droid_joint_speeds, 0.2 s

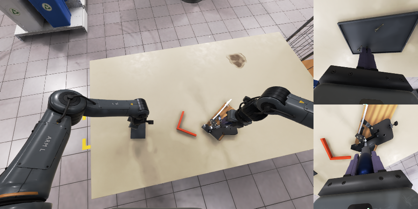R joints 93 69 -121 112 -64 -9 -34, 379 -385 182, 0 0 -100, -26 -97 0, 35. L joints 71 11 -125 81 -65 -22 -121, 413 154 23, 9 29 -95, -96 29 0, 2. Torso joints 522. Base. Head 0 69. Camera 216 0 869, 36 0 -93, 0 -100 0

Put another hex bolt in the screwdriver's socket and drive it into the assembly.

[0.00, 0.00, 0.00, 0.00, 0.00, 0.00, 0.00, 1.00, 0.09, 0.29, 0.10, 0.27, 0.24, 0.13, -0.20, 0.95, -0.001, 0.000, 0.000, 0.00, 0.00, 0.00]
